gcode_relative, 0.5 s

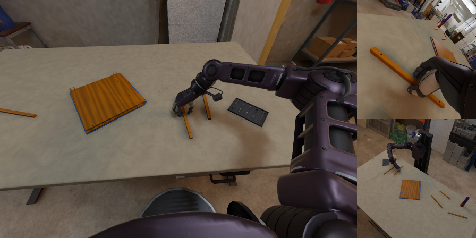R 455 -56 14, 0 0 -100, -12 99 0, 27, tips 12 20 104, 18 59 105, 3 59 105, -10 59 102, -24 62 92. Base. Head -4 53. Camera 125 -8 409, 61 -5 -79, -8 -100 0

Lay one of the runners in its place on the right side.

G91 G1 X0.7 Y-1.2 Z0.7 A0.0 B-0.5 C-0.5 S12.8
M100 (thumb) 0.0 7.4 0.0
M100 (index) 0.0 -8.5 0.1
M100 (middle) 0.0 -9.5 0.0
M100 (ring) 0.0 -9.2 0.1
M100 (little) 0.8 -8.4 0.0
